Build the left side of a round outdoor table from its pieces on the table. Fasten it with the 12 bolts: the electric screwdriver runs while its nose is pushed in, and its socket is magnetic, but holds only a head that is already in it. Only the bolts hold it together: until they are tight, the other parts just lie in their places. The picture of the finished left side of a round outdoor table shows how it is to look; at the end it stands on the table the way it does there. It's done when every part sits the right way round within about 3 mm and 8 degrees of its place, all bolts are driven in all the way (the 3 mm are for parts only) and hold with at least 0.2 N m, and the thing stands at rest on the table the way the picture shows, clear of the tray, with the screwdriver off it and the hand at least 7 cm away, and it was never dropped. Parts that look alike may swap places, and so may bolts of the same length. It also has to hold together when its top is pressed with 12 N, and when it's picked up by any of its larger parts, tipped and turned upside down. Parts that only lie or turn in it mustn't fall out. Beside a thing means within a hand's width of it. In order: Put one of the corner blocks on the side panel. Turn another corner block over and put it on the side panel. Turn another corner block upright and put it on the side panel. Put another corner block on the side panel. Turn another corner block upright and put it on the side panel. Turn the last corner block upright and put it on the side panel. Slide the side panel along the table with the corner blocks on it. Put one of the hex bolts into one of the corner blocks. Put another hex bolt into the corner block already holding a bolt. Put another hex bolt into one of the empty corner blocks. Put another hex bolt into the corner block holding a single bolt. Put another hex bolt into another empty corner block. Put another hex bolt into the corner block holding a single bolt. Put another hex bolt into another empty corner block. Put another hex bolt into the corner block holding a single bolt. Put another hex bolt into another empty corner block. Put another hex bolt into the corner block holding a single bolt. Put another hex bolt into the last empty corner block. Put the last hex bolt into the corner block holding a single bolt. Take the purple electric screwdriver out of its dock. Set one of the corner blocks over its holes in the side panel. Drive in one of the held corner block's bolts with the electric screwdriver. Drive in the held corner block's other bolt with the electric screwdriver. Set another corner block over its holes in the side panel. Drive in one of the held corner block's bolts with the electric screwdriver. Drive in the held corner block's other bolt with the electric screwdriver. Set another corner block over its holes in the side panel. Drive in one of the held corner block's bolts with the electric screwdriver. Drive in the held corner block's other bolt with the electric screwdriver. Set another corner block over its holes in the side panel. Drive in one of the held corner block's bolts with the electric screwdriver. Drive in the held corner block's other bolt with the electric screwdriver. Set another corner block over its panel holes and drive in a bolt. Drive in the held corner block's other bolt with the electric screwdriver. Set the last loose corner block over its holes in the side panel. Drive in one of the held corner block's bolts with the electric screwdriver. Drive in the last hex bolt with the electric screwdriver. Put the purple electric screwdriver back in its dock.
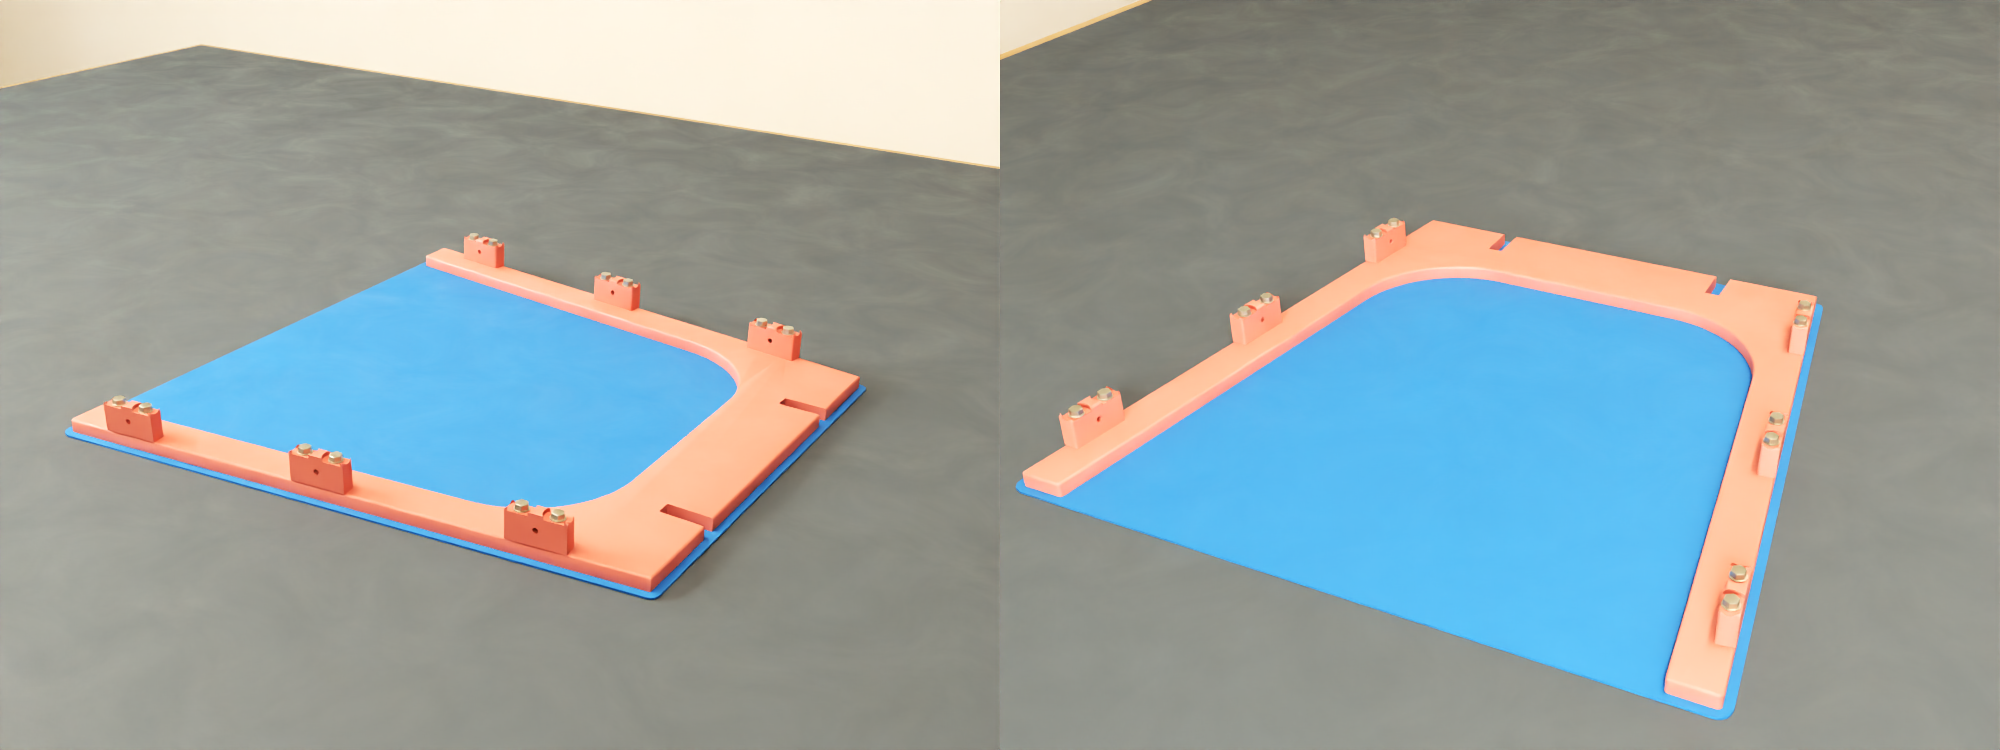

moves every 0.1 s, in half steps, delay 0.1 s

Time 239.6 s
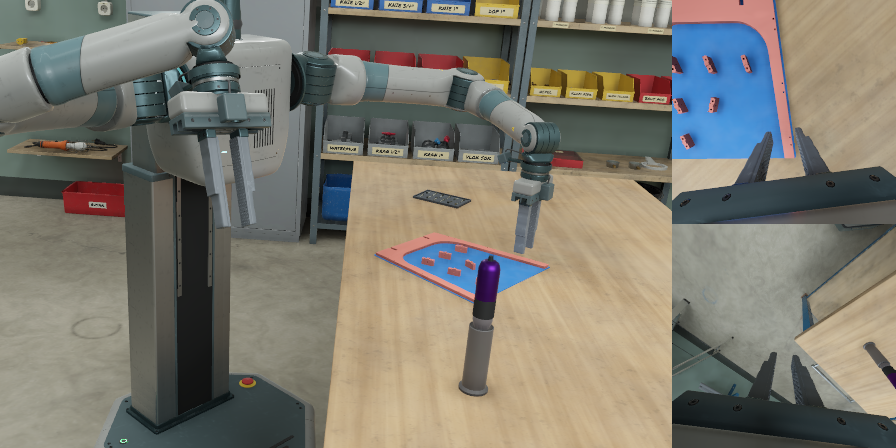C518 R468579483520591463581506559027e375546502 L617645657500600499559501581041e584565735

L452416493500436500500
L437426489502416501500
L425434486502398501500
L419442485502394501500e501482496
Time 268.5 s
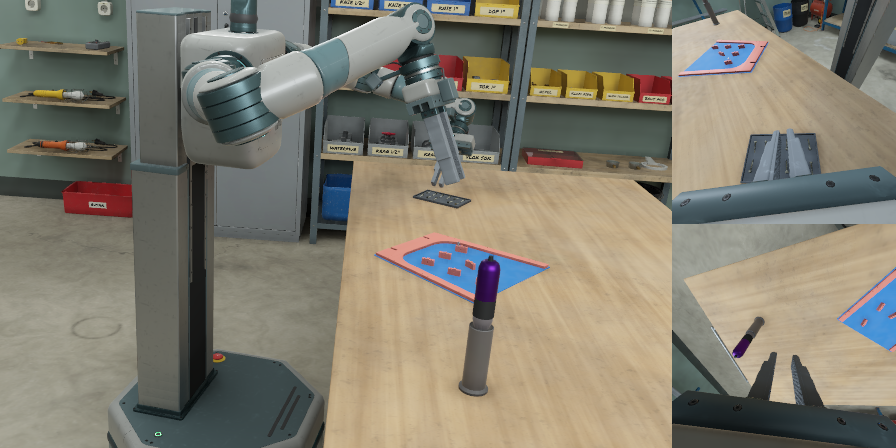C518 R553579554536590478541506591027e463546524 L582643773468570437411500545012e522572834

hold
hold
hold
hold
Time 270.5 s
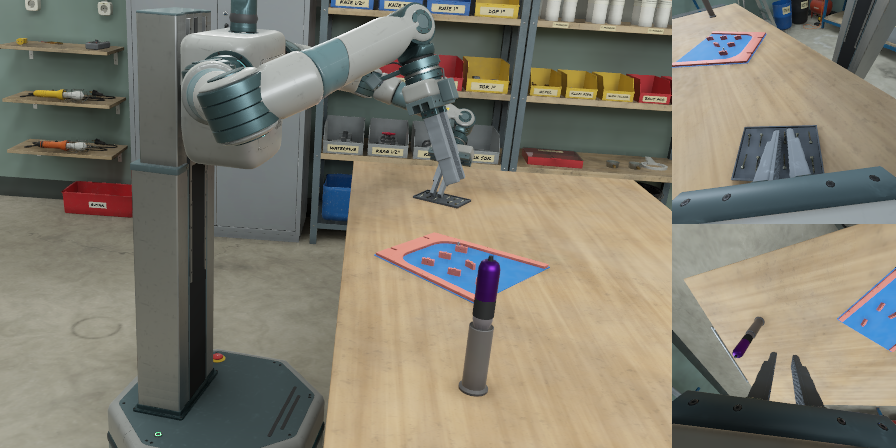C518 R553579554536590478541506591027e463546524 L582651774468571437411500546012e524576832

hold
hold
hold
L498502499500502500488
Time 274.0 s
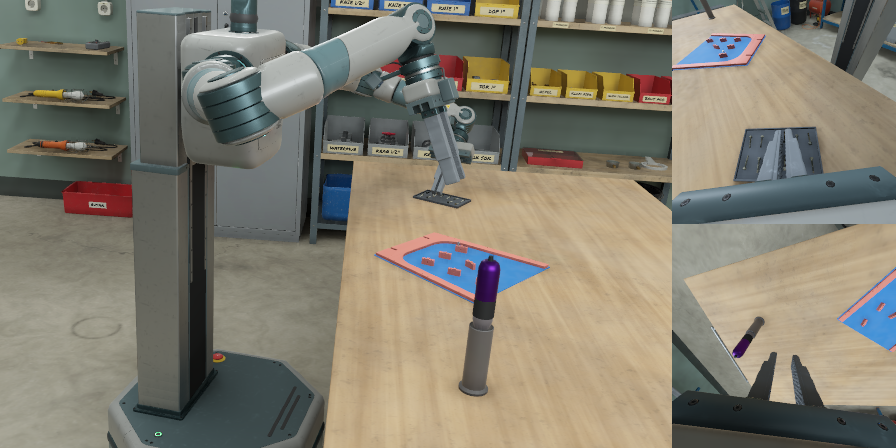C518 R553579555536590478541506591027e463546524 L582647774467571438412500547006e524575833

L503436449486536474500
L506450429479554461500
L507466411474568452500
L508480399471578445500
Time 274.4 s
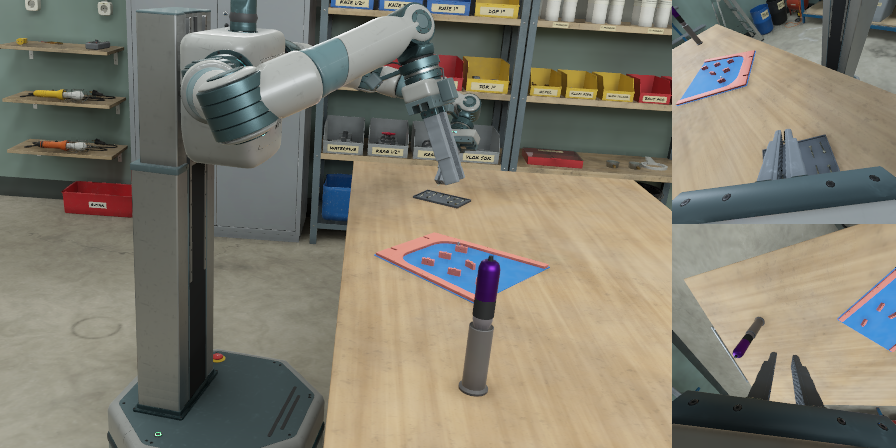C518 R553579554536590478541506591027e463546524 L583638765465572439426518564006e525572832

L509488390468584442500
L511490389467588439500
L510492387464588441500
L510492387462588442500
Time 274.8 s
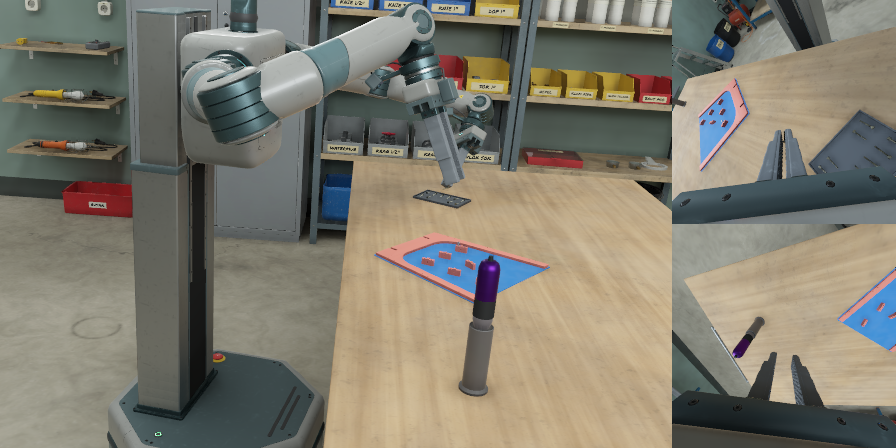C518 R553579554536591478541506591027e463546524 L585636747461573444474549583006e534575825

L510494387461588444500
L511492387461590444500
L512492385461590446500e565520412
L512490385458590447500
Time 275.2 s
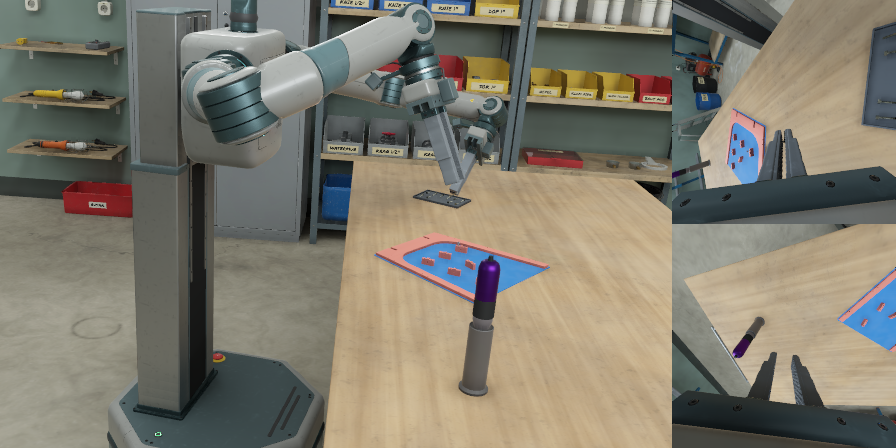C518 R553579554536590478541506591027e463546524 L587635728458575449534565568006e544580813

L511492387458590449500
L510492387457592451500
L510492387457592451500
L510492387455592453500
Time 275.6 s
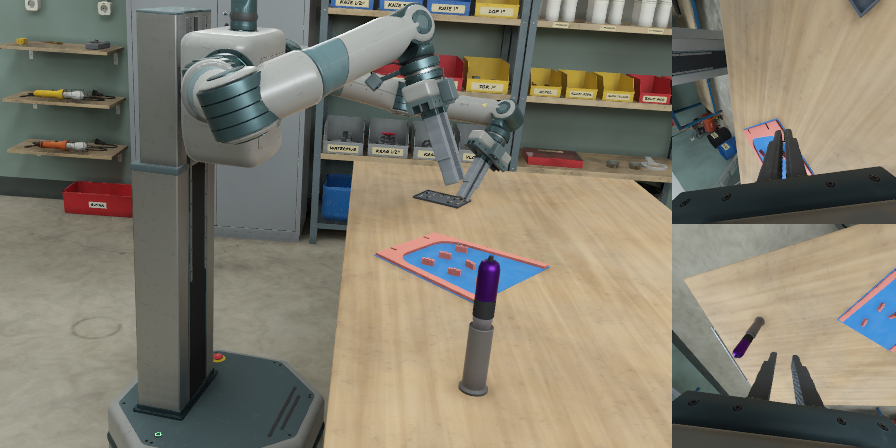C518 R553579554536591478541506591027e462545524 L589633709454576454577560521006e554583798

L510492387454592455500
L510492387452592456500
L507494390453590459500
L507498394455586461500
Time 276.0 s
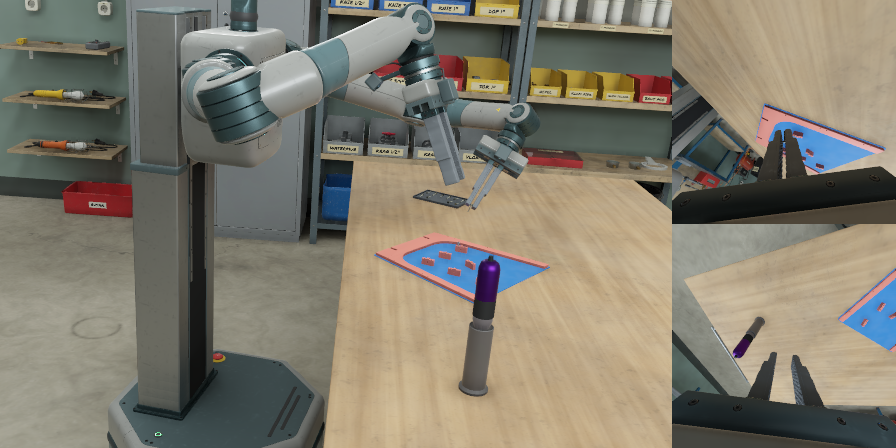C518 R553579554536591478541506591027e462545524 L591632690451577459586535463006e562586779

L504510406461576469500
L502524424467562475500
L498538446478542482500
L494548467487524488500
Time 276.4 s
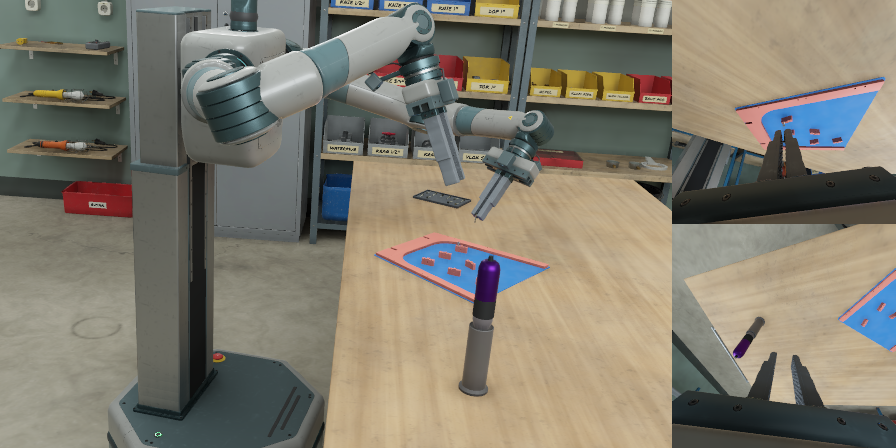C518 R553579554536591478541506591027e462545524 L592635675447577464565509425006e566587761

L494548484
L493540494497504497500
L494526498
L496514501
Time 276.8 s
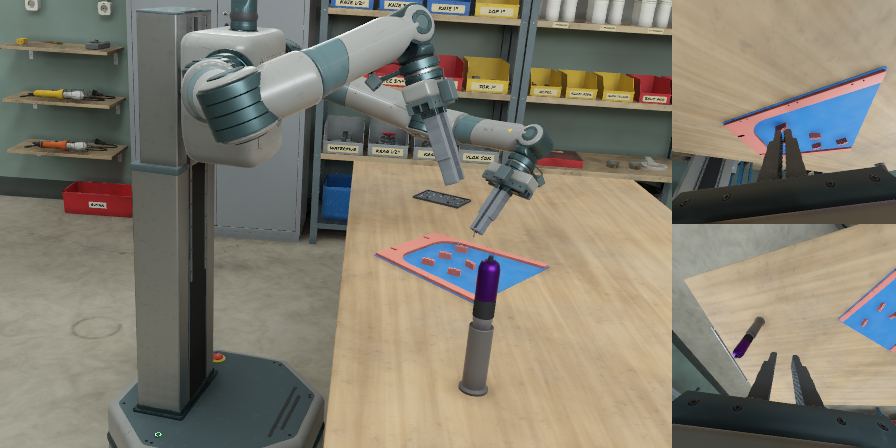C518 R553579554536590478541506591027e462545524 L591642672448578465560504420006e566591756

L498504501
hold
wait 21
L494498498502500501500
L487498494
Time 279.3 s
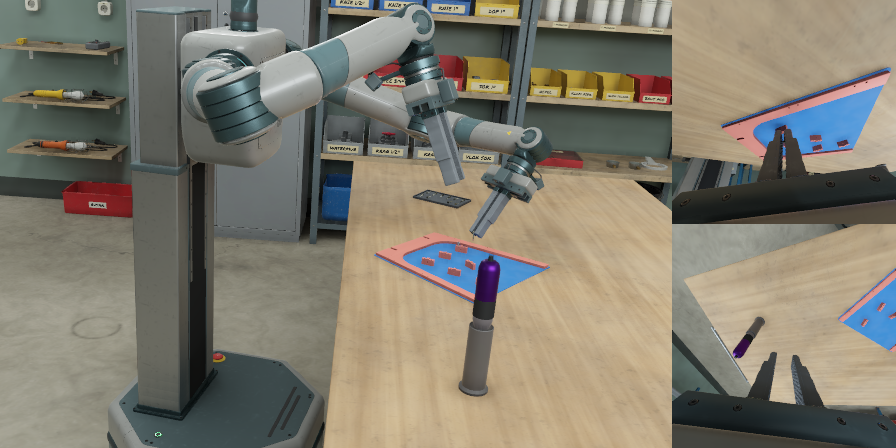C518 R553579554536591478541506591027e462545524 L591644671448578465560504420006e565592756

L480498490503502503500
L474500487505500503500
L476502488
L482504491503500503500
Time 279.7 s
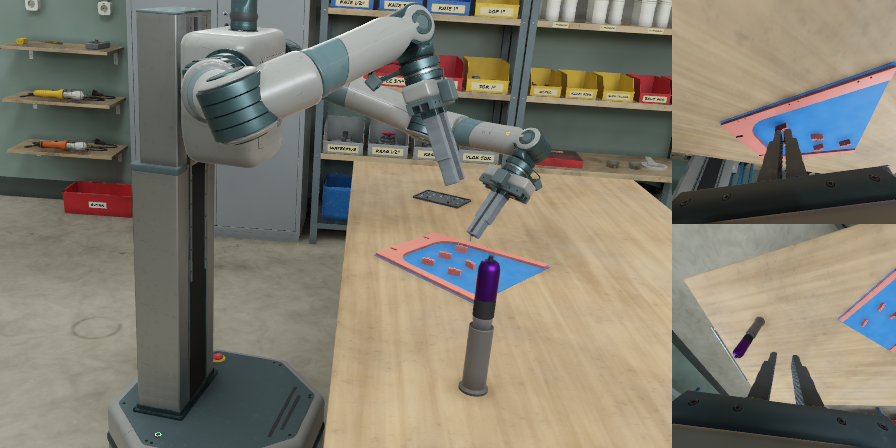C518 R553579554536591478541506591027e462545524 L589644670447578466559506420006e565592755

L489506495
L492510498
L494514498
L494514498
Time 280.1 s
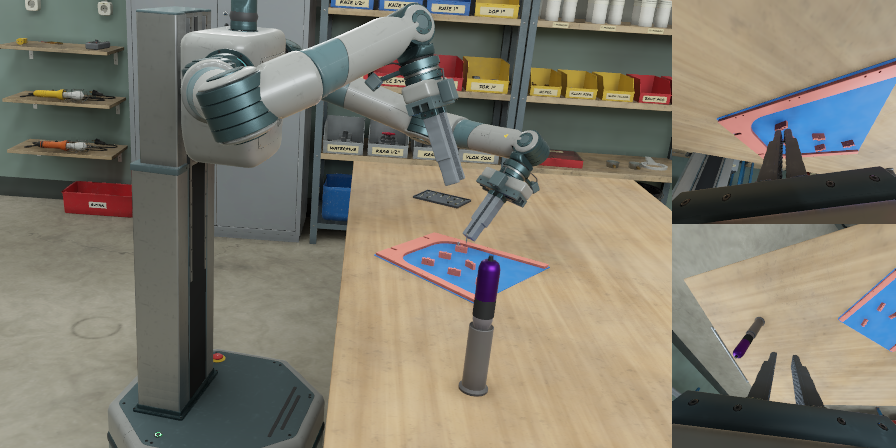C518 R553579554536591478541506591027e462545524 L587645668446577468559508420006e565593753

L496512499
L496510501
hold
hold
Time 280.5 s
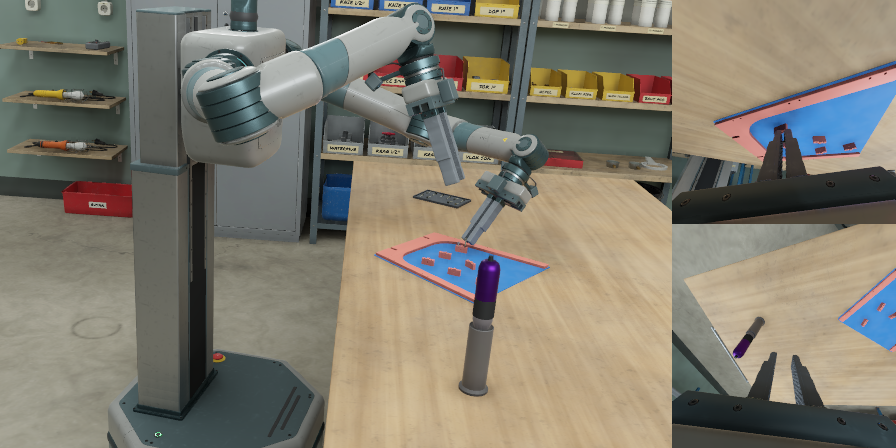C518 R553579554536591478541506591027e462545524 L586647668446577468559508420006e565594753

hold
hold
hold
hold
L499500502
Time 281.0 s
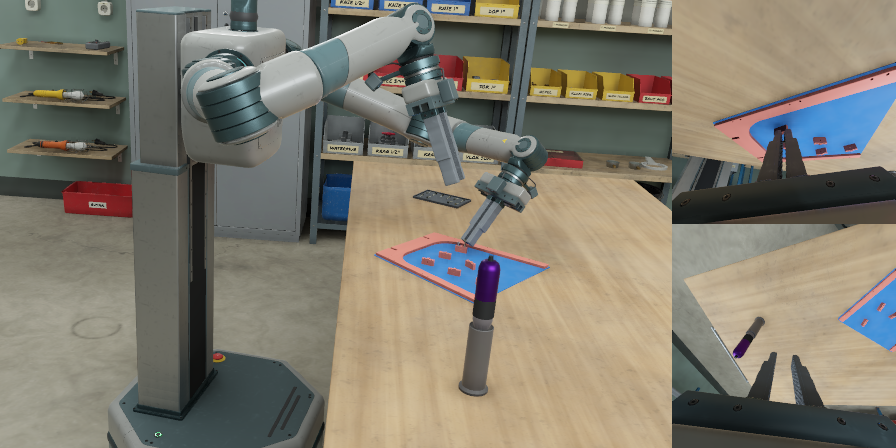C518 R553579554536591478541506591027e462545524 L586648668446577468559508420006e565594753

hold
L499504502
hold
L499504502
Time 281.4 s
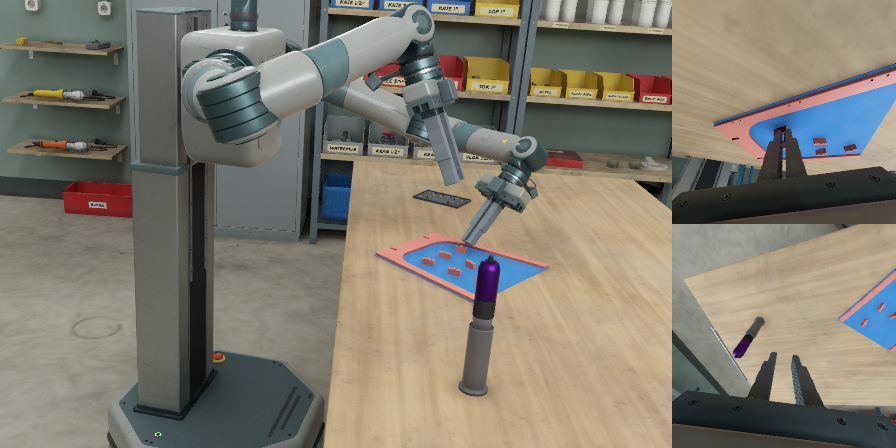C518 R553579554536591478541506591027e462545524 L586648668446577468559508420006e565594753

hold
L498500501500500500514
L498498501500500500506
hold
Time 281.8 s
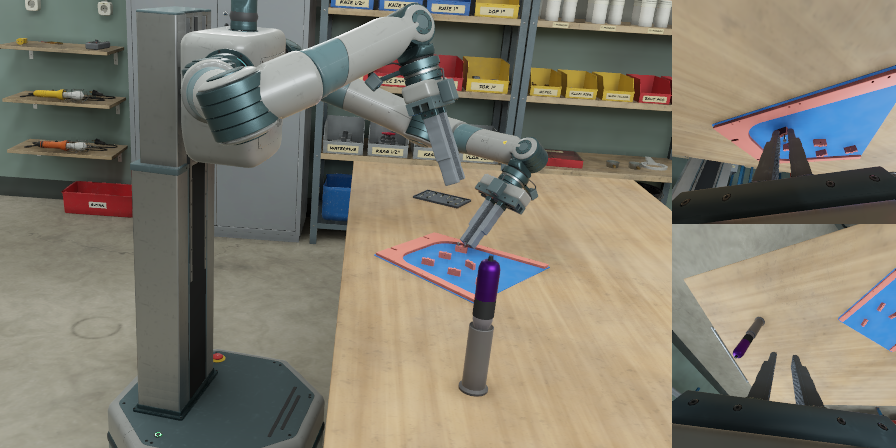C518 R553579554536591478541506591027e462545524 L586649668446577468559508420020e565594753

hold
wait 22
L499496504
L499488504
L499474504
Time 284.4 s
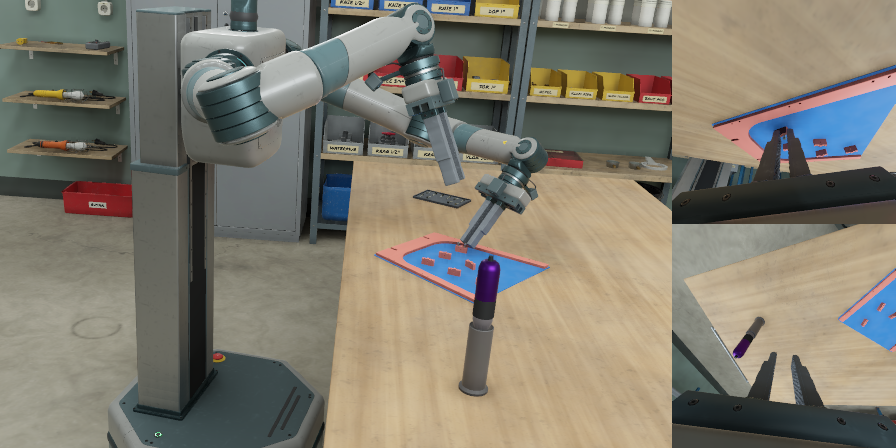C518 R553579554536591478541506591027e462545524 L586649668446577468559508420012e565594752

L498454506500498500500
L498438514505490503500
L499430533512478507500
L501436558521460514500
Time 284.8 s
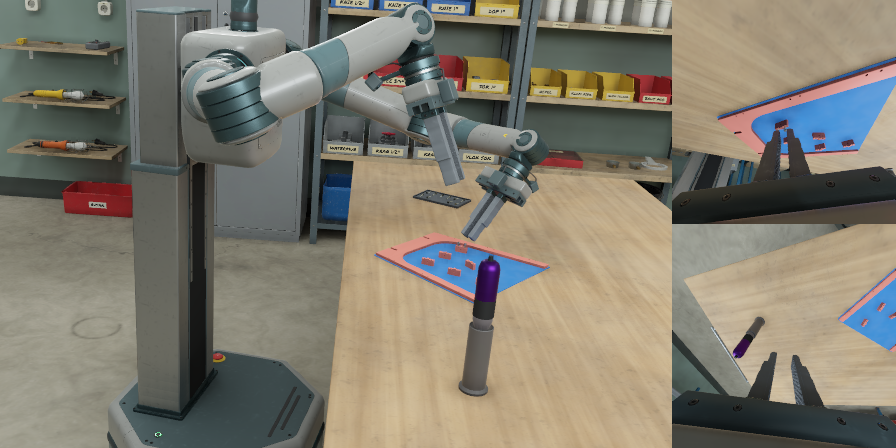C518 R553579554536591478541506591027e462545524 L586643669446578467561509421012e565592754

L503454588533440523500
L504472611541422532500
L504486625548412538500
L504494633549406540500
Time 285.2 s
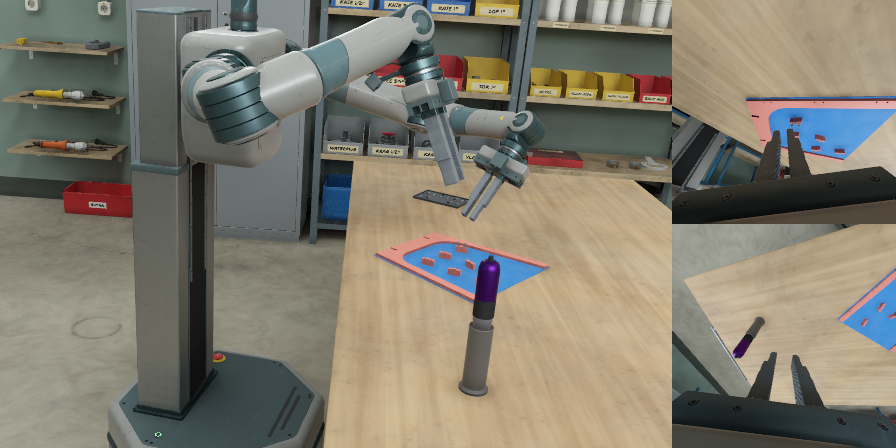C518 R553579554536591478541506591027e462545524 L587634681448577464579528445012e564588768

L505498636550404544500
L505498636550404546500e462474612
L507498636551404549500
L507498636551406549500
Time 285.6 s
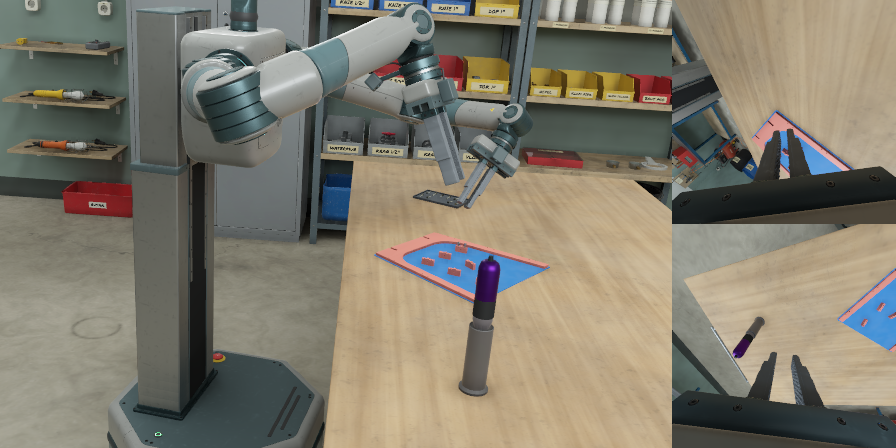C518 R553579554536591478541506591027e462546524 L588634702450576458583556504012e558585789

L507498638549406550500
L505498636549406550500
L507498636548406552500
L508498635546406554500
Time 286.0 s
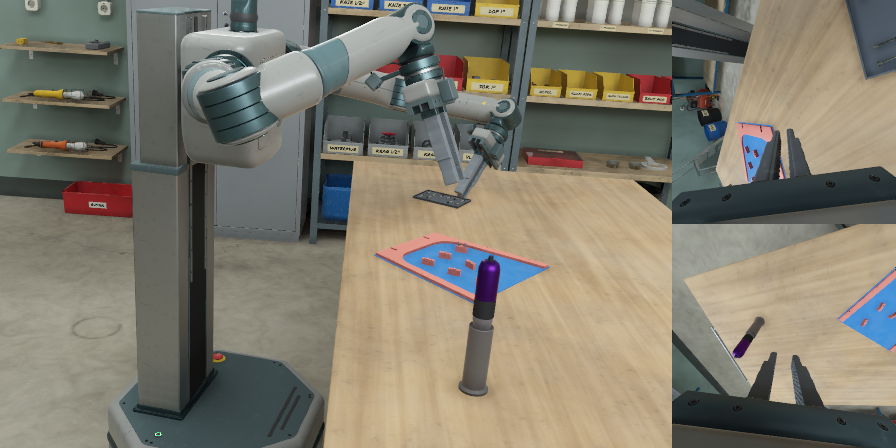C518 R553579554536590478541506591027e462546524 L589634725453575453546566559012e550580805

L507498636545406556500
L505498636545408557500
L503498635544408559500
L504500633542410561500
